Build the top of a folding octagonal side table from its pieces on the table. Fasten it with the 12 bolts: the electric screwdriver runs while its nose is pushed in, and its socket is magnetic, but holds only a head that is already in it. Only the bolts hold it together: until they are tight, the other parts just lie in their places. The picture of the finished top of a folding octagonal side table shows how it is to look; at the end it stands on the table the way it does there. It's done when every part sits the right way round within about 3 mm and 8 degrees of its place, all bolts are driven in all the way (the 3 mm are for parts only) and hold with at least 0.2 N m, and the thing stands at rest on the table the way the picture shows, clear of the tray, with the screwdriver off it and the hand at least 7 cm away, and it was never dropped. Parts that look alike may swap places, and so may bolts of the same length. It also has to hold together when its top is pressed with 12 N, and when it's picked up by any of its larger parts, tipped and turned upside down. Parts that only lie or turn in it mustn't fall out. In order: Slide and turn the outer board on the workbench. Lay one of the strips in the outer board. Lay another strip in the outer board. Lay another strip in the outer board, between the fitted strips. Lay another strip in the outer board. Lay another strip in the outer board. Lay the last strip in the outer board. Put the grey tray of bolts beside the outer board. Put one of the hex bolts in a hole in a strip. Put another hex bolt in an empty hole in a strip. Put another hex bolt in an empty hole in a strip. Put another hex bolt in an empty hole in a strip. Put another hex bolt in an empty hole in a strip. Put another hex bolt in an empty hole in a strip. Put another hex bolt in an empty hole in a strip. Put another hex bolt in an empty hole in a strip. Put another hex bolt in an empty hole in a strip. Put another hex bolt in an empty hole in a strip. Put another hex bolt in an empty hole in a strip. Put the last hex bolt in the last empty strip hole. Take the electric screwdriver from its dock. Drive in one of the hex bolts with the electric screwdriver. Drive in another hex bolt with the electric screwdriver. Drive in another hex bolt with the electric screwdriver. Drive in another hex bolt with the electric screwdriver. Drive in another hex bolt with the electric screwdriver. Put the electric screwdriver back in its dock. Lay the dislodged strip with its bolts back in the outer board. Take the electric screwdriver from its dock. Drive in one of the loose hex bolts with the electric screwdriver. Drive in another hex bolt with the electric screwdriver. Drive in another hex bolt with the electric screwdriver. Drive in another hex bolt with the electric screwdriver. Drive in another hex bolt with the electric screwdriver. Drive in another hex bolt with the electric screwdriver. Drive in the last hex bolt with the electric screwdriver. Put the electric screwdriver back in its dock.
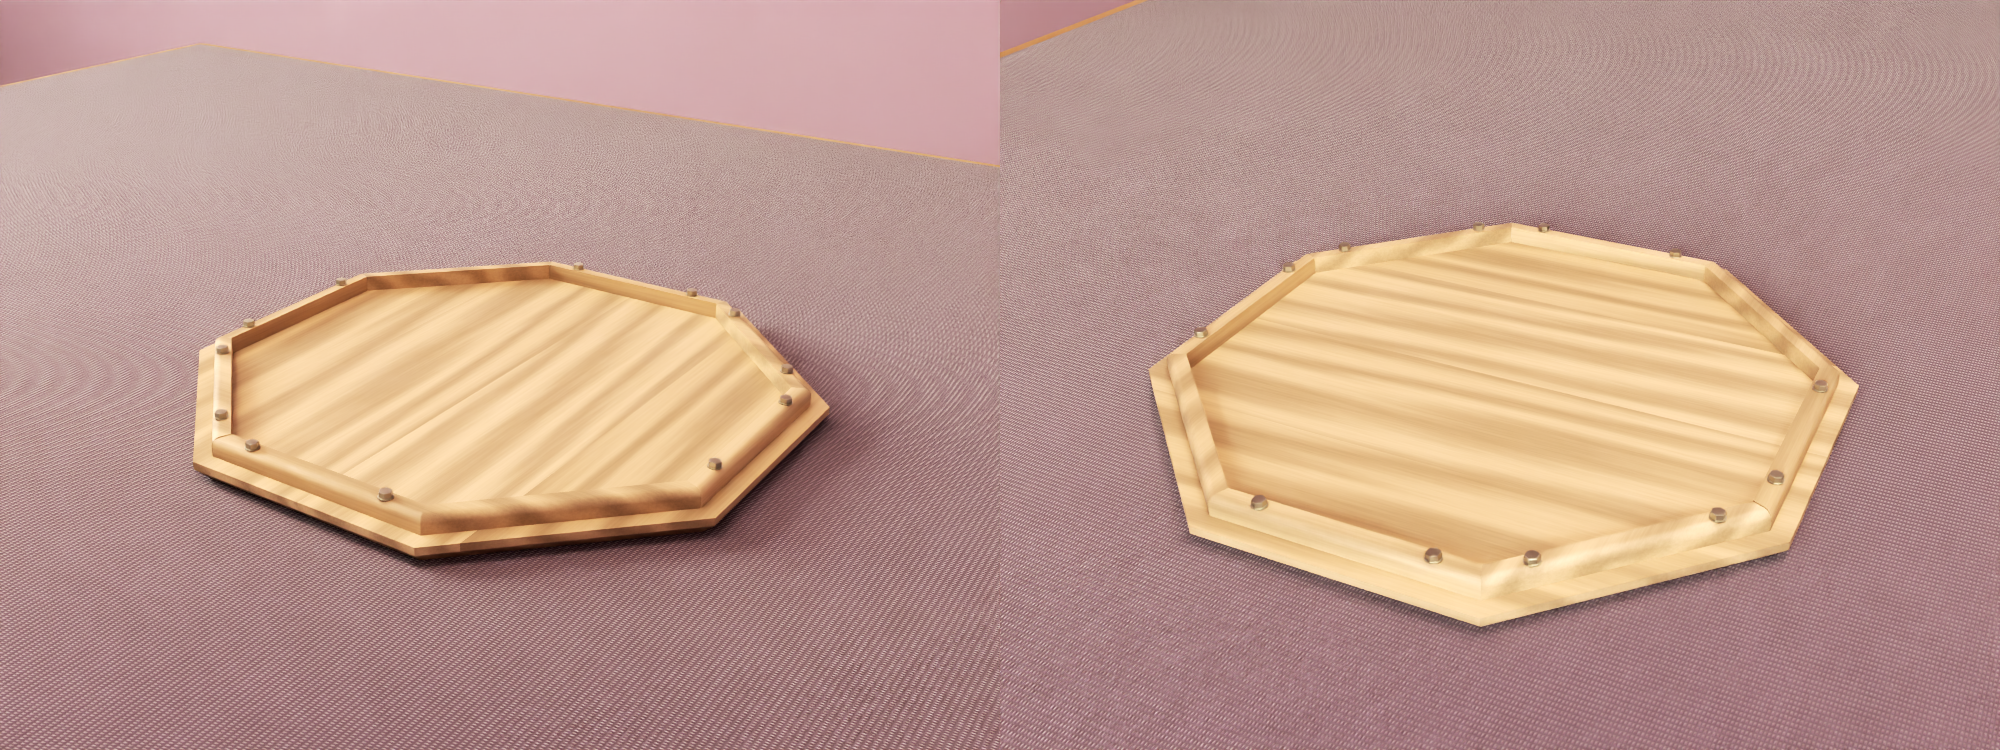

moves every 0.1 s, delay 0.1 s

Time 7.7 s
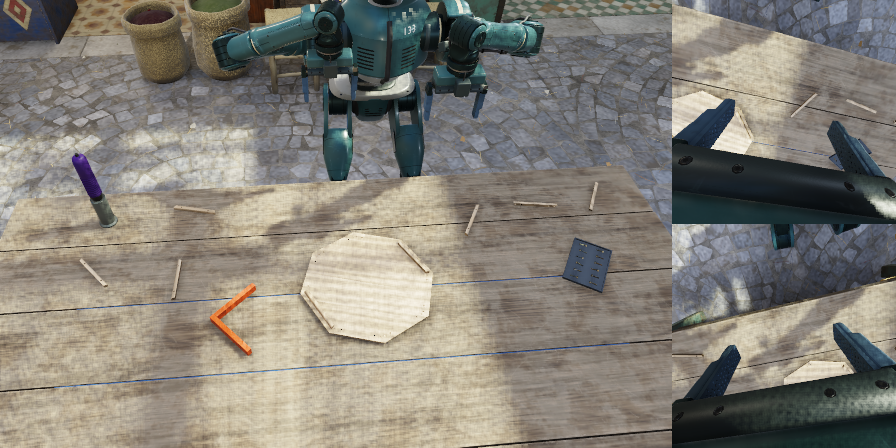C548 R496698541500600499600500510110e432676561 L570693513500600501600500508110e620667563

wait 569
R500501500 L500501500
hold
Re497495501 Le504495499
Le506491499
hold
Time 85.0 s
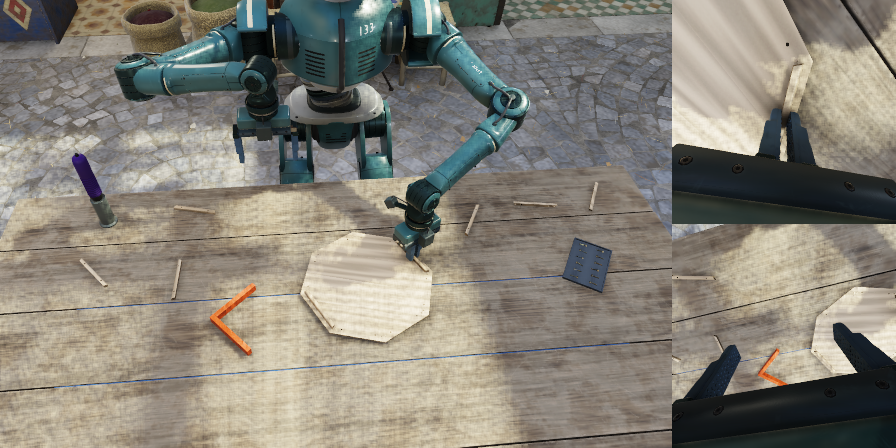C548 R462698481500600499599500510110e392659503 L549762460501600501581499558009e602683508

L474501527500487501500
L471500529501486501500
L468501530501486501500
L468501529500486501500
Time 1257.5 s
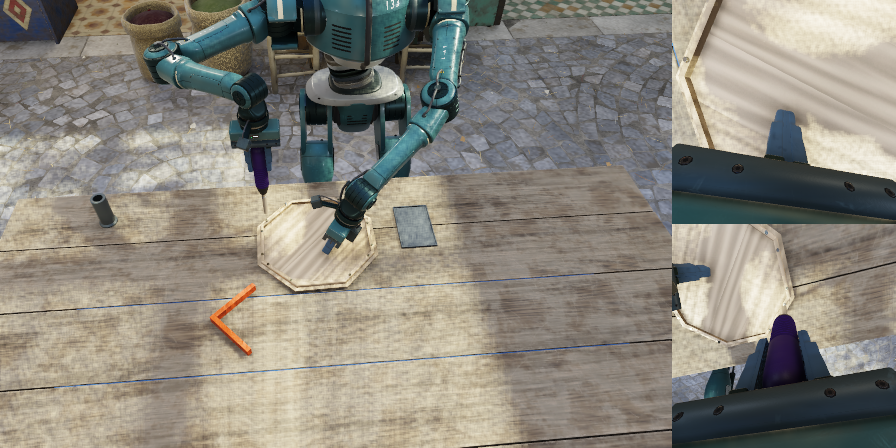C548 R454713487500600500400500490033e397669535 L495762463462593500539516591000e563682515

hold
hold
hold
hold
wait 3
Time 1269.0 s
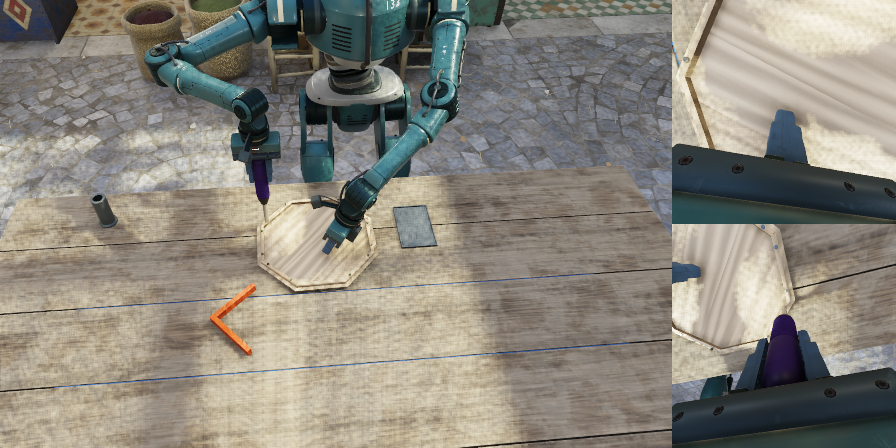C548 R454722487500600500400500490033e396671536 L495762463462593500539516591000e563682515

R500506500
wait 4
R499506499
hold
hold
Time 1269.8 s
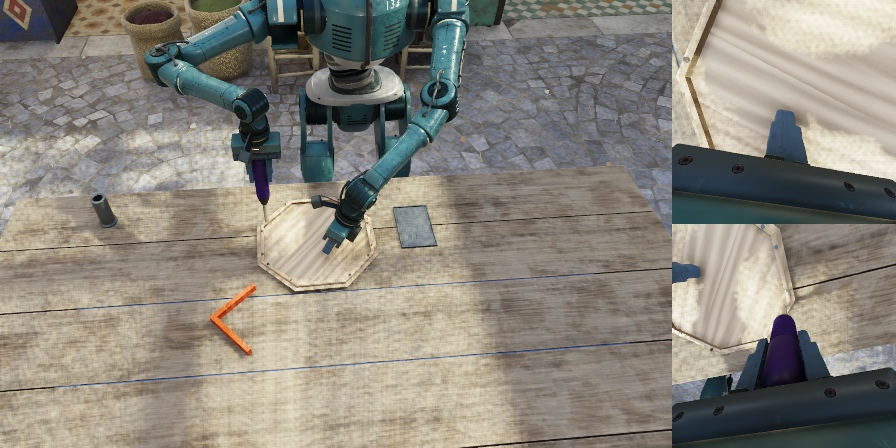C548 R454722487500600500400500490033e396672536 L495762463462593499539517591000e563682515

hold
hold
hold
hold
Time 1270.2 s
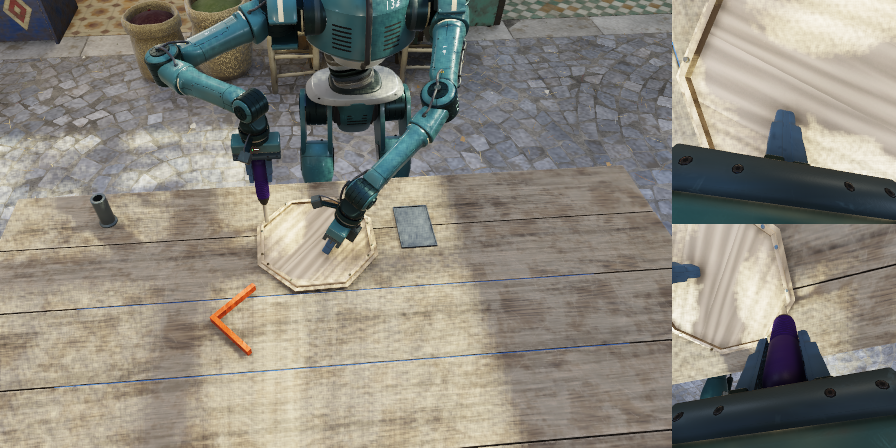C548 R454722487500600500401500490033e396672536 L495762463462593499539517591000e563682515

hold
hold
hold
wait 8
R500504500
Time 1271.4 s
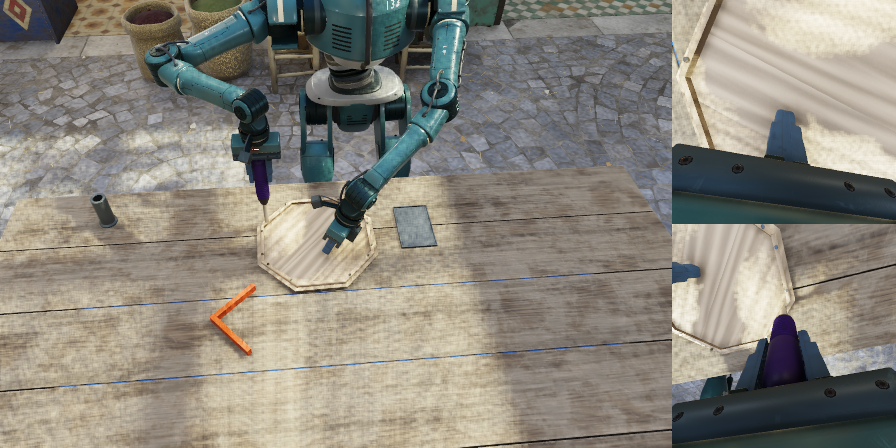C548 R454722487500600500401500490033e396672536 L495762463462593499539517591000e563682515

R500500500
R500493500e499494499
R500484501
R504476506
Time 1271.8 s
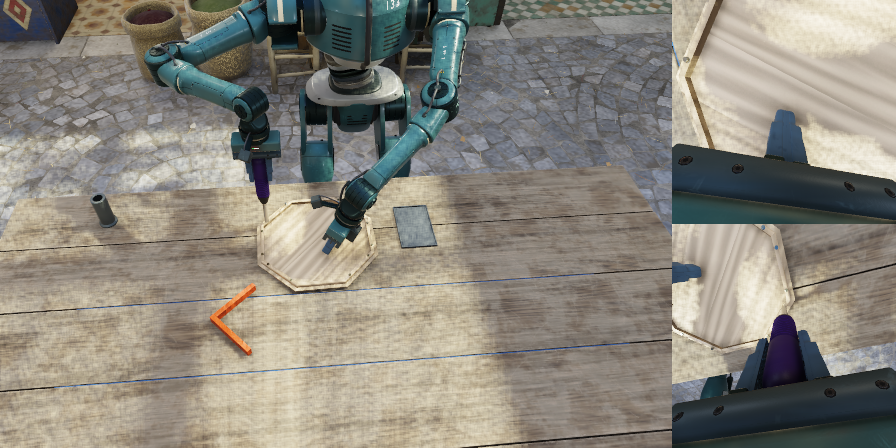C548 R454721487500600500401500490033e396670536 L495762463462593500539516591000e563682515

R513479516
R522488525
R525494529
R523496526
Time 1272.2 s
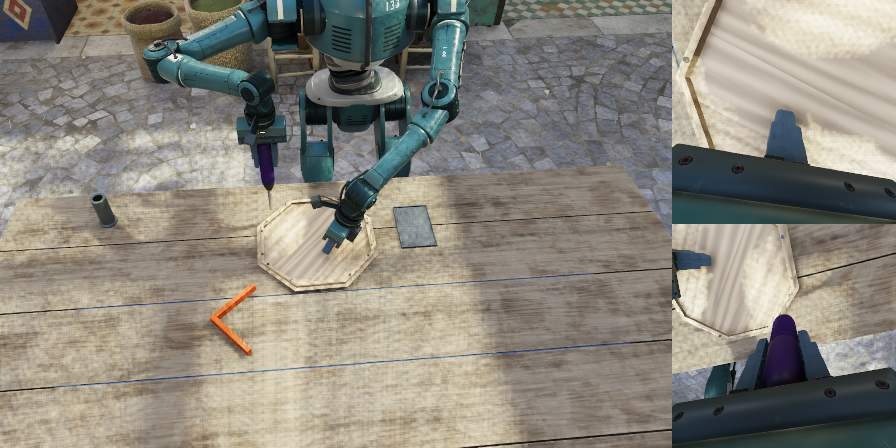C548 R462713497500600500400500490033e397669534 L495762463462593500539516591000e563682515

R516498518
R509499510
R504499504
R501499501
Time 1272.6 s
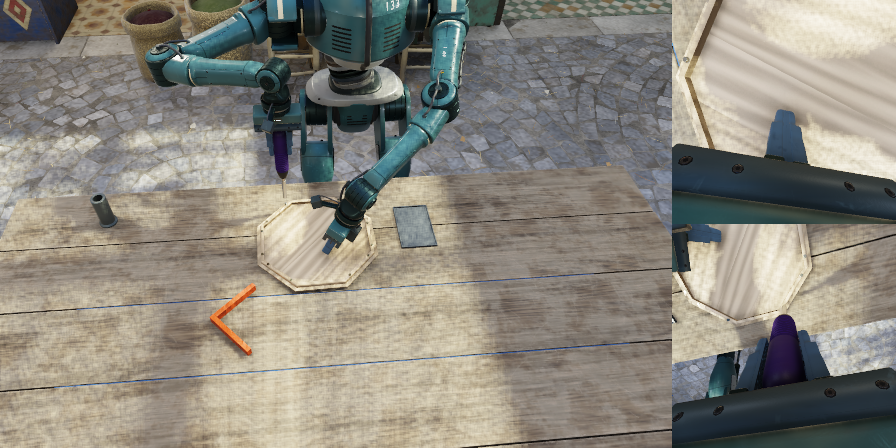C548 R466713502500600500400500490033e398669532 L495762463462593500539516591000e563682515

hold
hold
hold
hold
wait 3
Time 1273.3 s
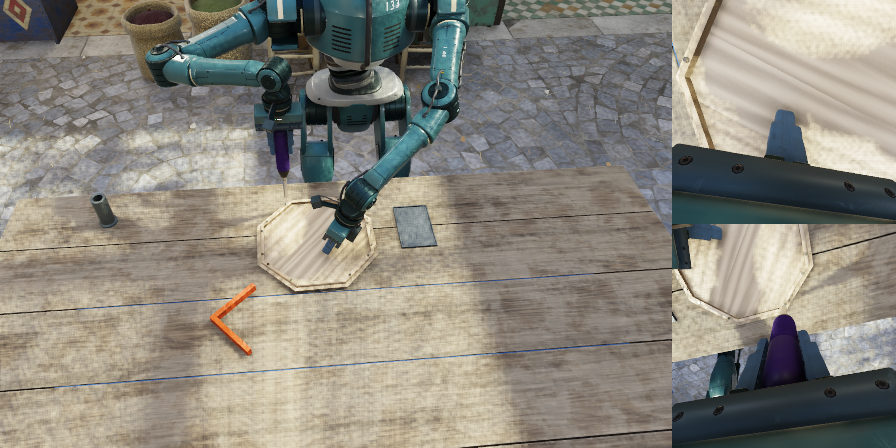C548 R466712503500600500400500490033e398669532 L495762463462593500539516591000e563682515

hold
hold
hold
hold
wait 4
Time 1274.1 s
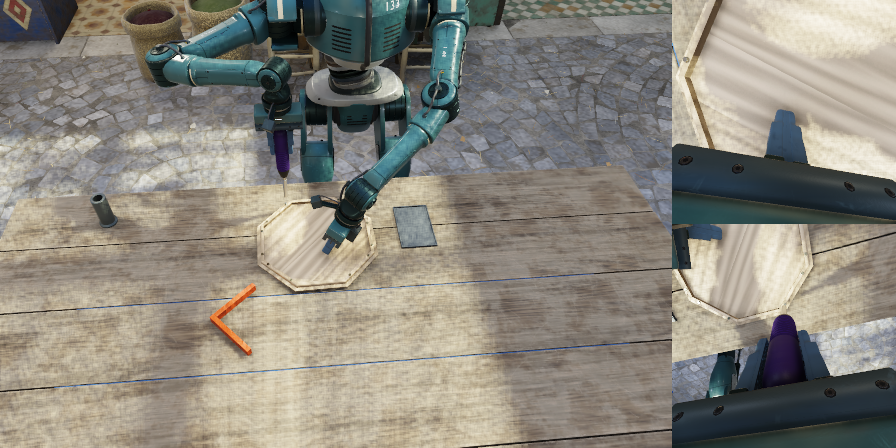C548 R466712503500600500400500490033e398669532 L495762463462593500539516591000e563682515

hold
hold
hold
hold
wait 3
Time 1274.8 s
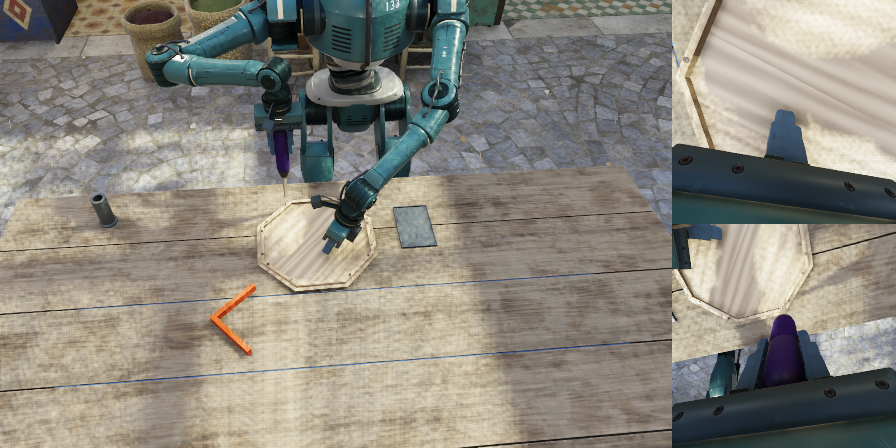C548 R466712503500600500400500490033e398669532 L495762463462593500539516591000e563682515

hold
hold
hold
hold
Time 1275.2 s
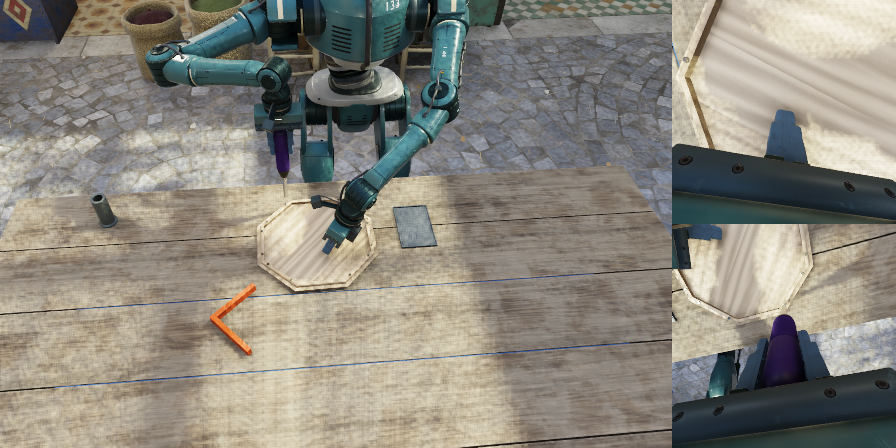C548 R466712503500600500400500490033e398669532 L495762463462593500539516591000e563682515

hold
hold
hold
hold
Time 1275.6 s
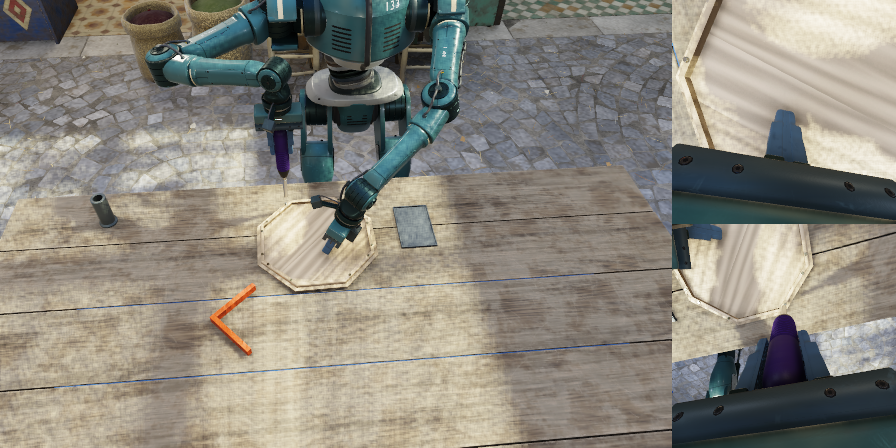C548 R466712503500600500400500490033e398669532 L495762463462593500539516591000e563682515

hold
hold
hold
hold
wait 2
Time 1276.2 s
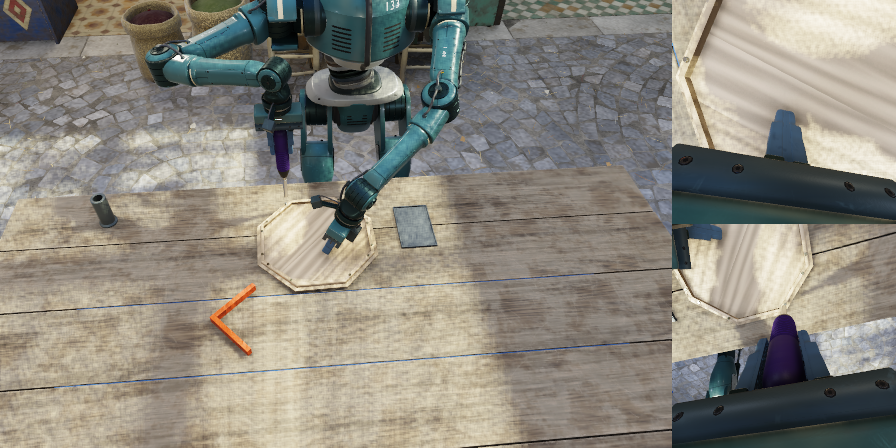C548 R466712503500600500400500490033e398669532 L495762463462593500539516591000e563682515

hold
hold
hold
hold
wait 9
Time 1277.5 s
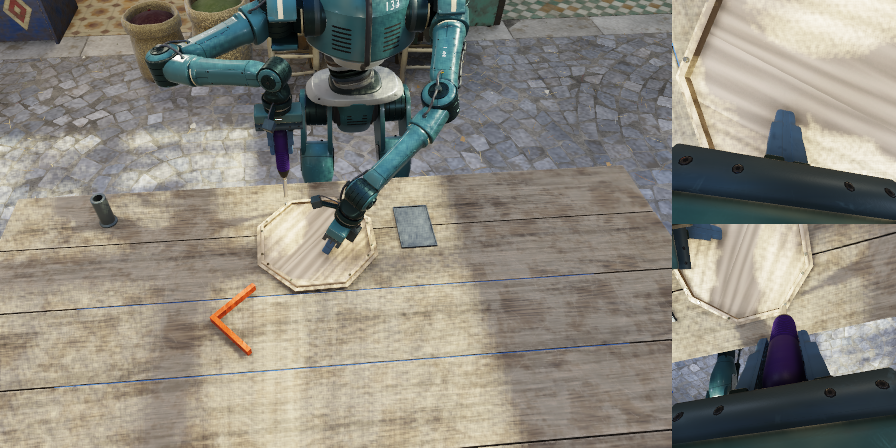C548 R466712503500600500400500490033e398669532 L495762463462593500539516591000e563682515

hold
hold
hold
hold
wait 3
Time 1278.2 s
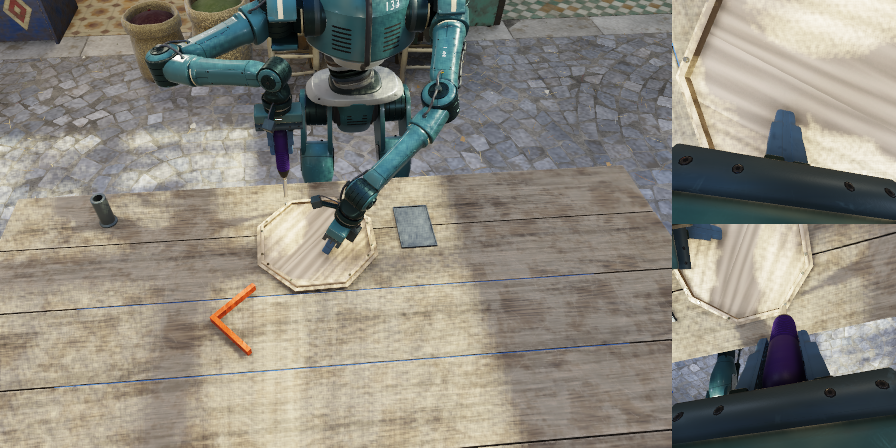C548 R466712503500600500400500490033e398669532 L495762463462593500539516591000e563682515

hold
hold
hold
hold
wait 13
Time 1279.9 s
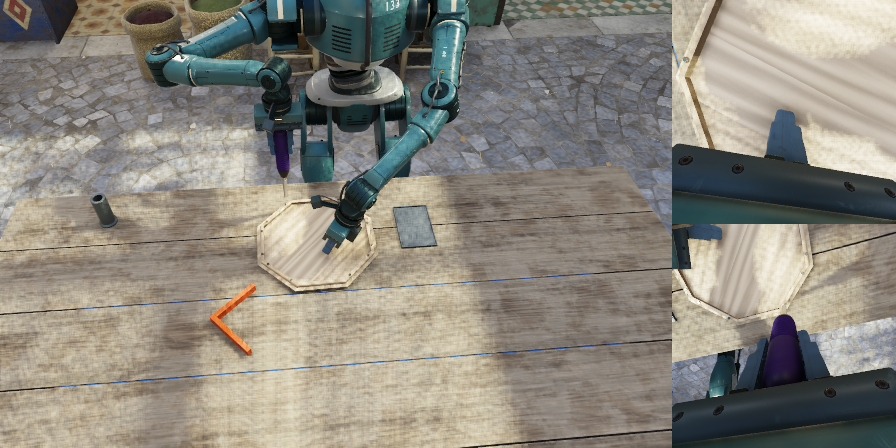C548 R466712503500600500400500490033e398669532 L495762463462593500539516591000e563682515

hold
hold
hold
hold
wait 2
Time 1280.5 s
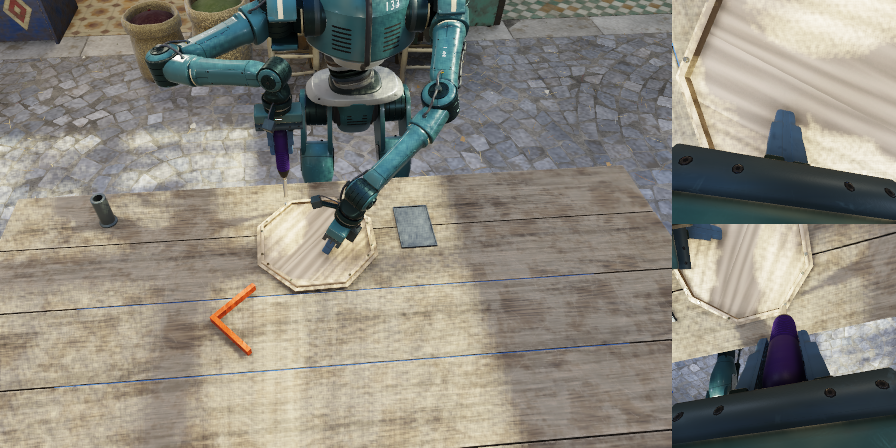C548 R466712503500600500400500490033e398669532 L495762463462593500539516591000e563682515

hold
hold
hold
hold
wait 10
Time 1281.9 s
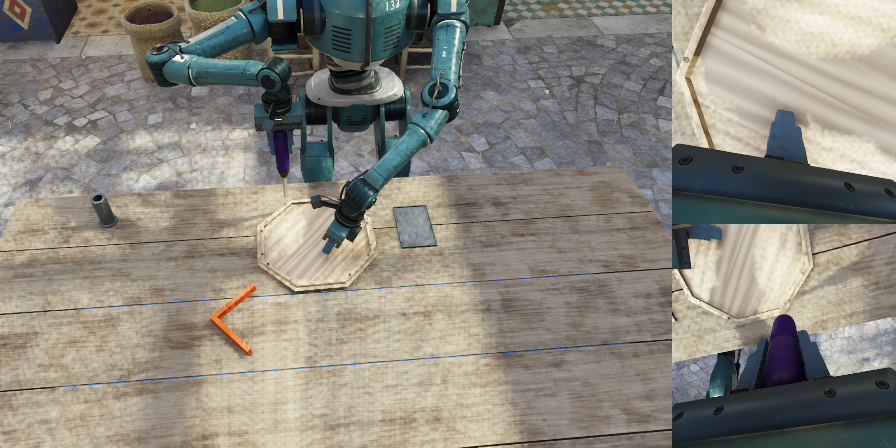C548 R466712503500600500400500490033e398669532 L495762463462593500539516591000e563682515

hold
hold
hold
hold
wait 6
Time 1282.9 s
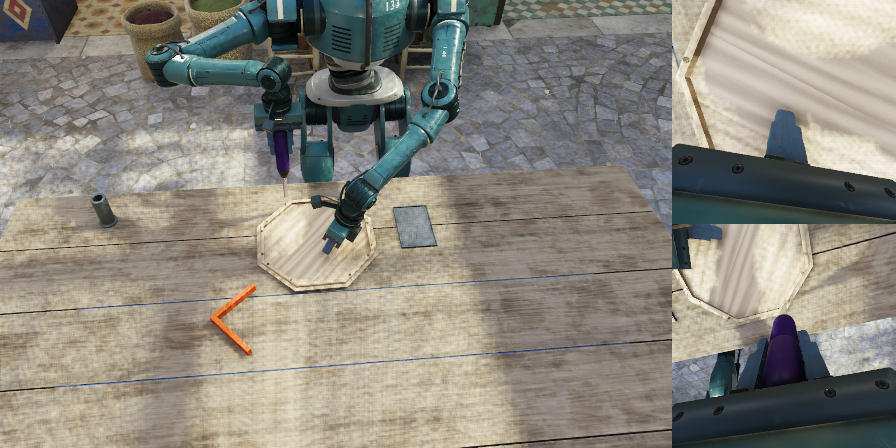C548 R466712503500600500400500490033e398669532 L495762463462593500539516591000e563682515

hold
hold
hold
hold
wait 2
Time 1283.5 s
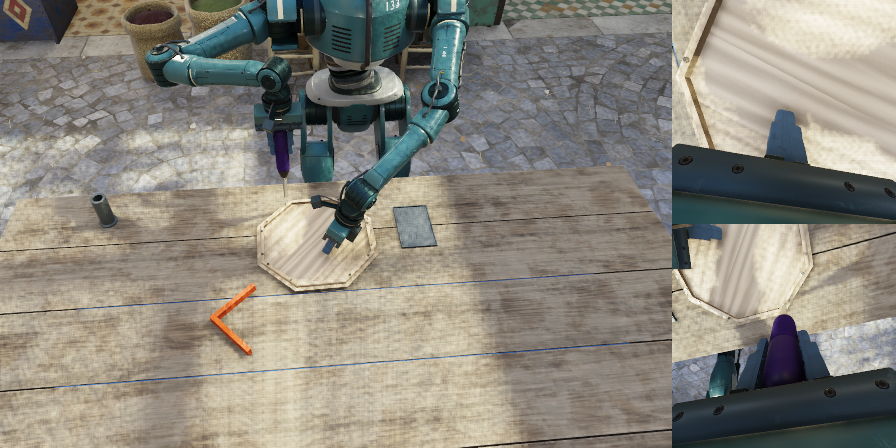C548 R466712503500600500400500490033e398669532 L495762463462593500539516591000e563682515

hold
hold
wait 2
R500502500
R499506501
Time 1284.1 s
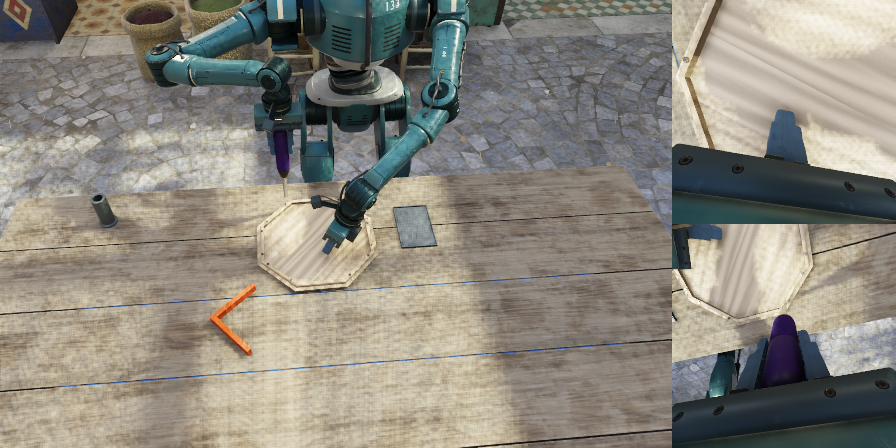C548 R467713503500600500400500490033e398669533 L495762463462593500539516591000e563682515

R498511502
R498515502
R499515502
R500511500
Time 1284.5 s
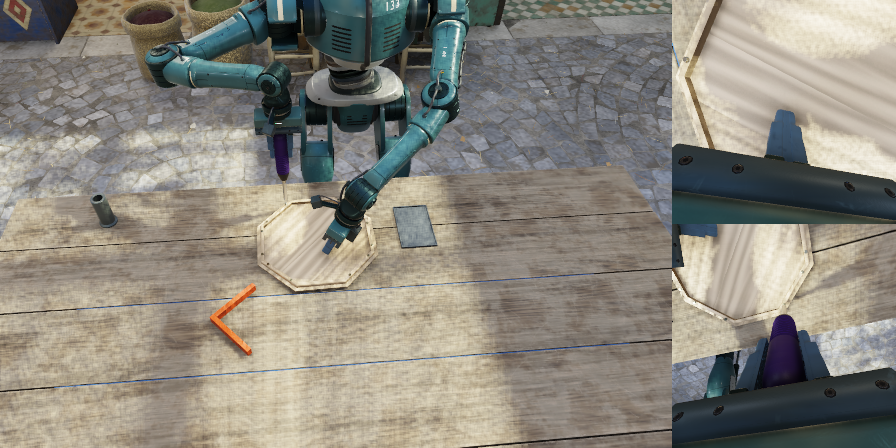C548 R466719504500600500400500490033e397671534 L495762463462593500539516591000e563682515

R500508500
R499508500
R498509499
R498510499
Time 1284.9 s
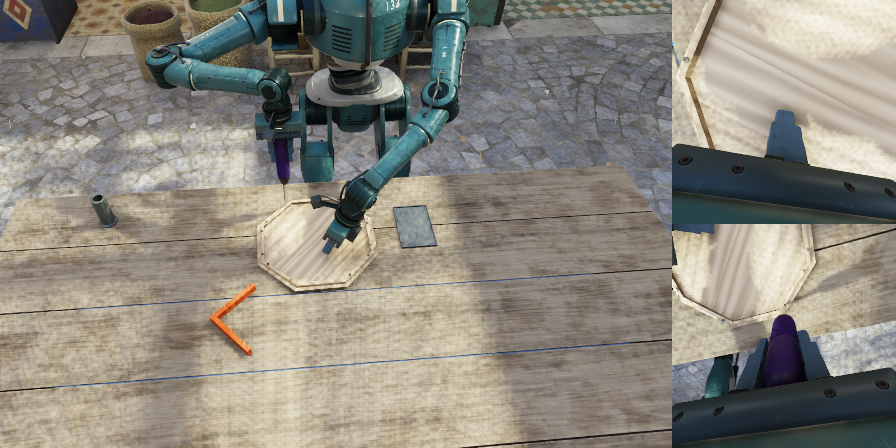C548 R466720504502600500401502490033e397672535 L495762463462593499539516591000e563683515

R497512501
R498513505
R501514504 L500506499
hold
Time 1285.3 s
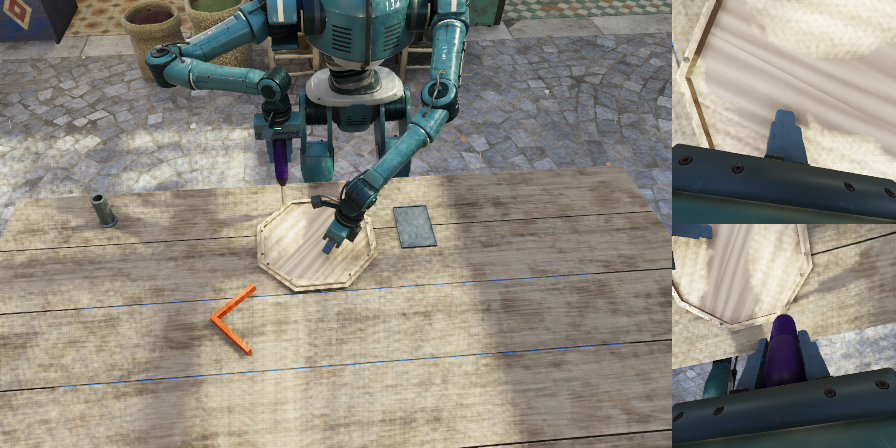C548 R466720504500600500401500490033e397672534 L495762463462593499539517590000e563683515

R498515498
hold
R495510501
hold
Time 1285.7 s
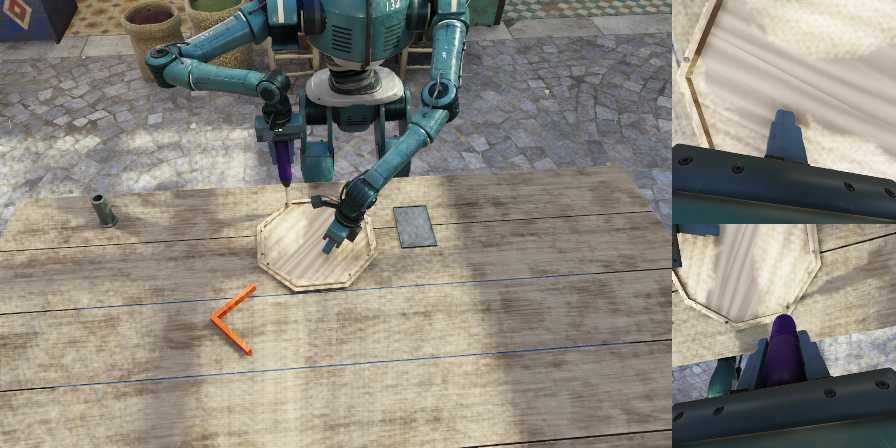C548 R467722503503600496401503490033e396672536 L495762463462593500539517591000e563683515

hold
R497506503
hold
hold
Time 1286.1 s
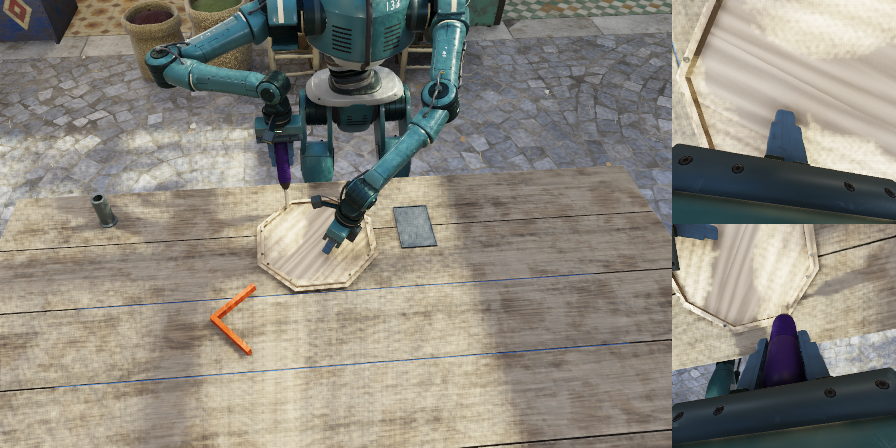C548 R466722503502600496401501490033e397672535 L495762463462593500539516591000e563683515

R500507504
R501506503
hold
hold
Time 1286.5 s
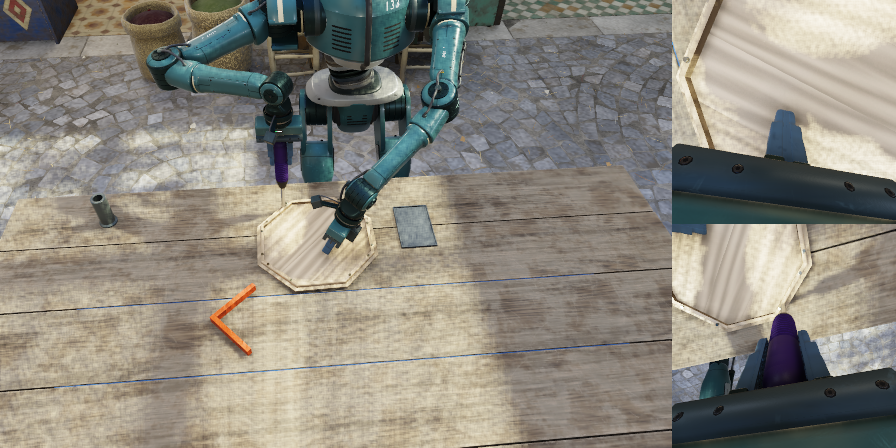C548 R465724505498600502401498490033e398673534 L495762463462593500539516591000e563683515

R502502497
hold
hold
hold
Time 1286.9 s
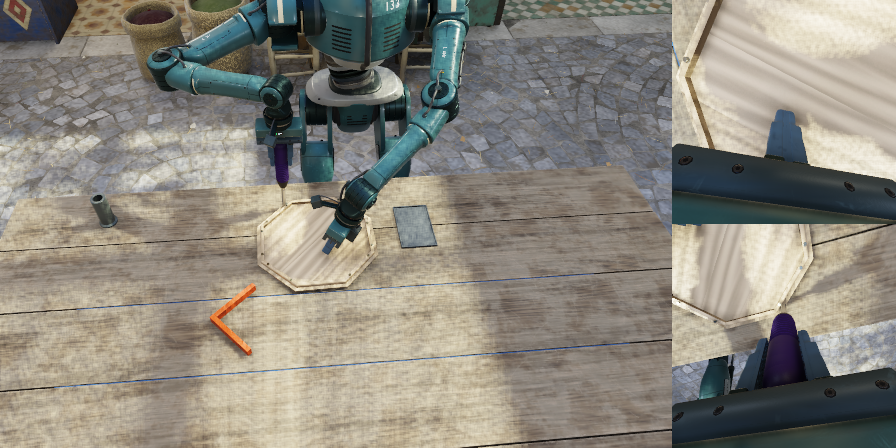C548 R465724505498600502401498490033e398673534 L495762463462593500539516591000e563683515

R502502496
hold
hold
R503502497
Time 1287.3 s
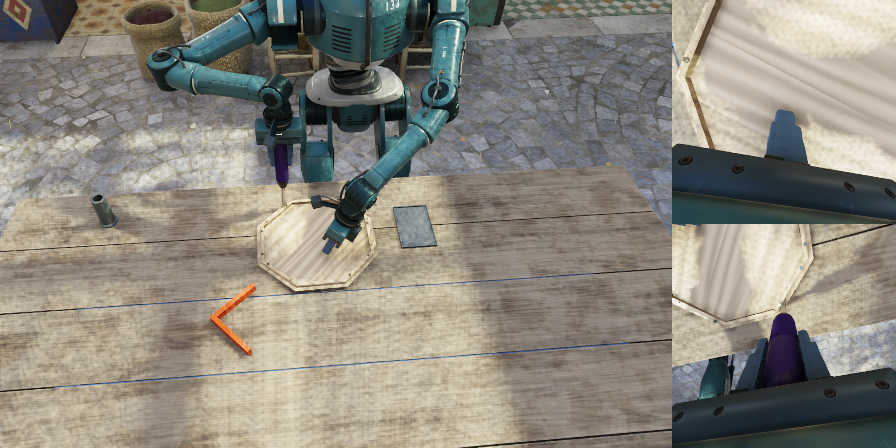C548 R465724505498600503401499490033e398673534 L495762463462593500539516591000e563683515

hold
R503503496
hold
hold
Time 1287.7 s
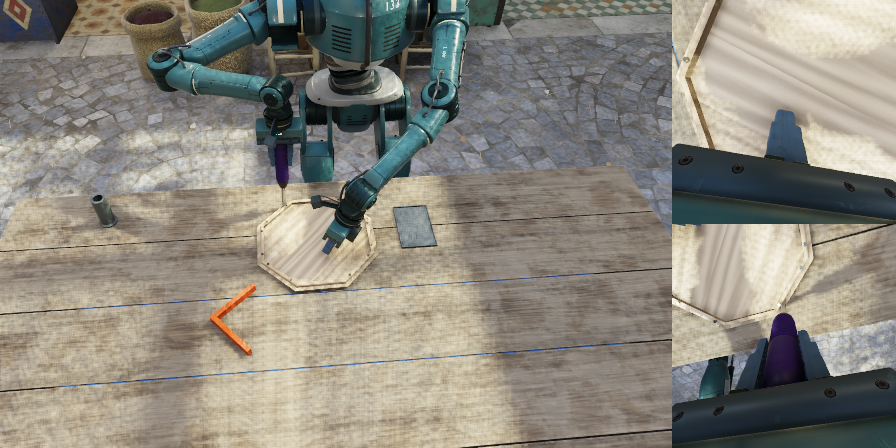C548 R465724505498600503401498490033e398673534 L495762463462593500539516591000e563683515

R502502496
R501502494
hold
hold
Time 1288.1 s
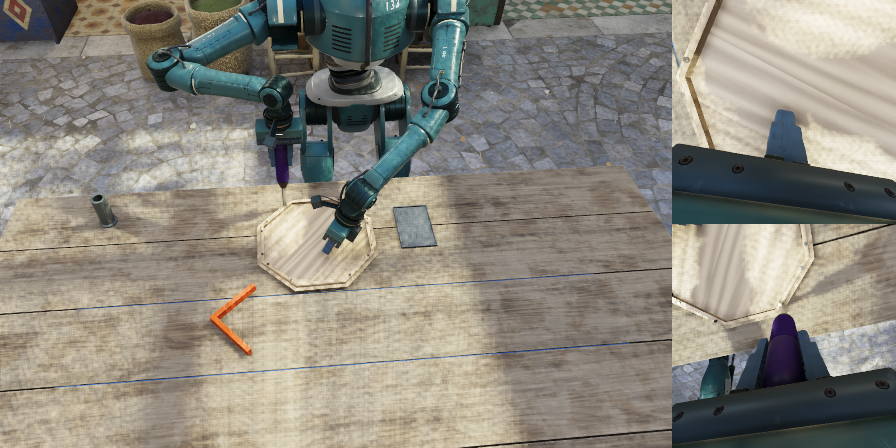C548 R466724505499600504401499490033e398673534 L495762463462593499539516591000e563683515

R500503495
hold
hold
hold
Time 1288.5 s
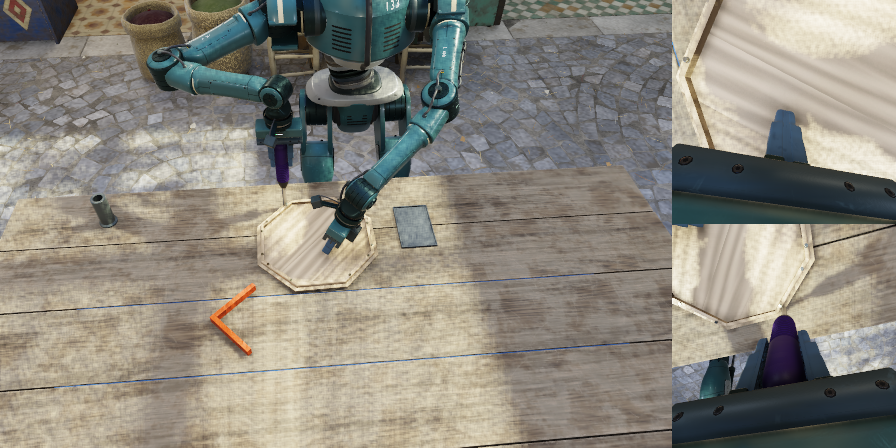C548 R466724504500600502401500490033e397673535 L495762463462593499539516591000e563683515

hold
R500503497
hold
hold
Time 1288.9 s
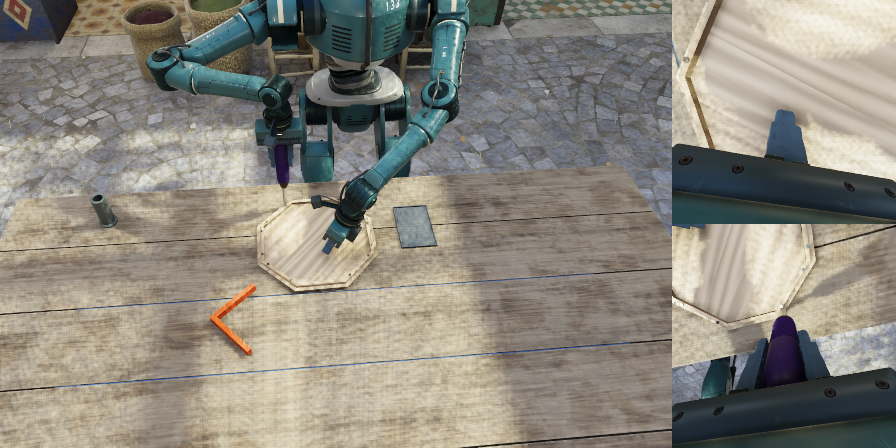C548 R466724504499600501401499490033e398673535 L495762463462593500539516591000e563683515

hold
hold
hold
hold
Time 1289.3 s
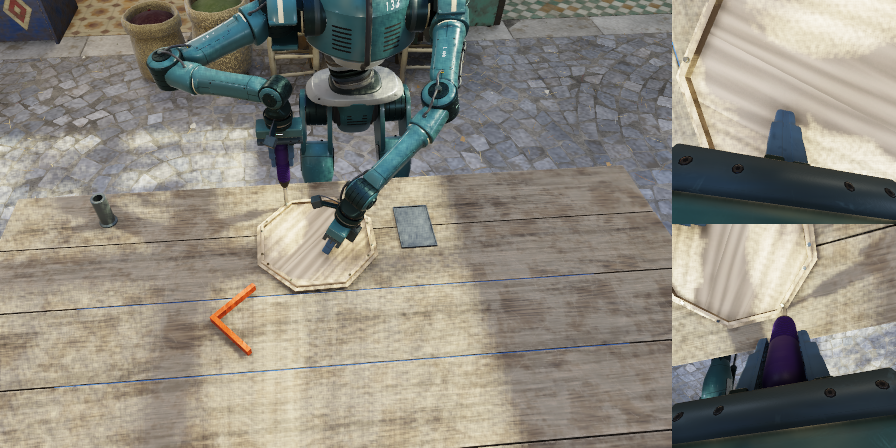C548 R466724504500600501401500490033e398673535 L495762463462593499539516591000e563683515

hold
hold
hold
hold
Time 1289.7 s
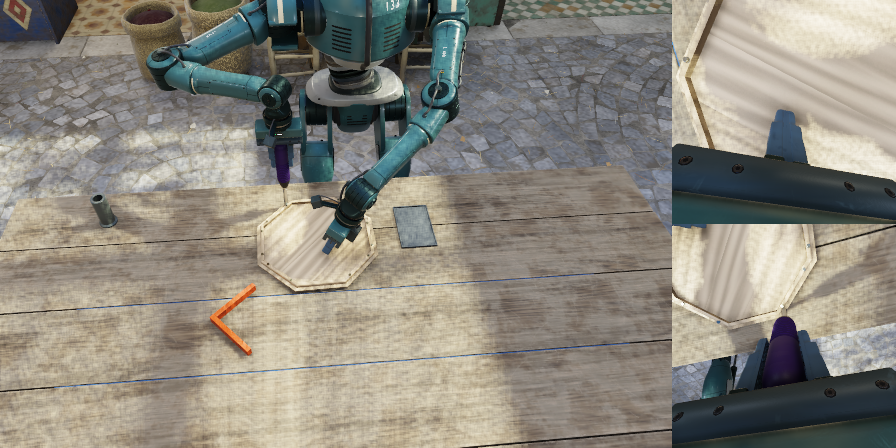C548 R466724504500600501401500490033e397673535 L495762463462593500539516591000e563683515

hold
hold
hold
hold
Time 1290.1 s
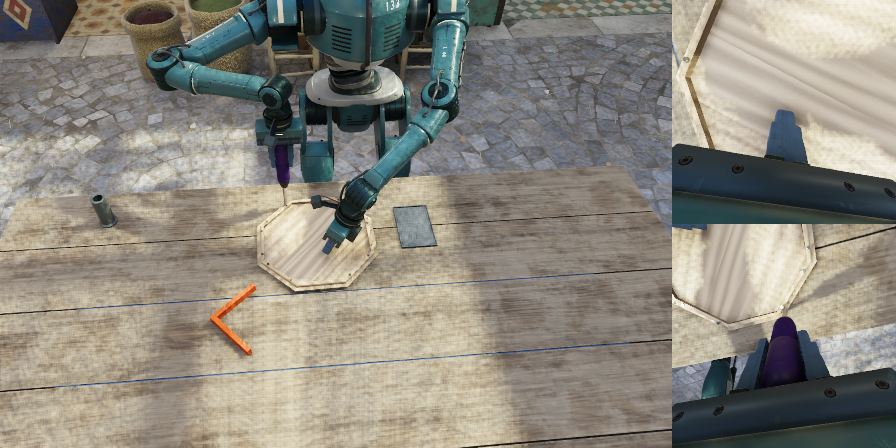C548 R466724504500600501401500490033e397673535 L495762463462593500539516591000e563683515

hold
hold
R500501499
R499499499
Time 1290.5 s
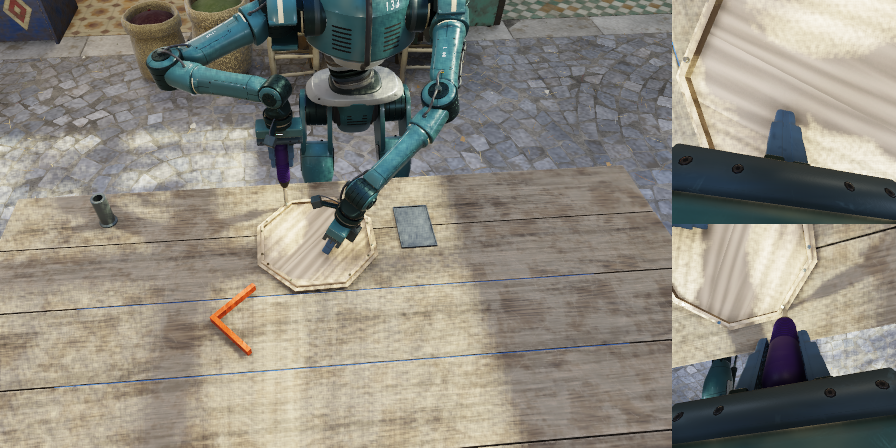C548 R466724504501600501401501490033e397673535 L495762463462593500539516591000e563683515

R499497499
R500496499
R500496499
R500497499
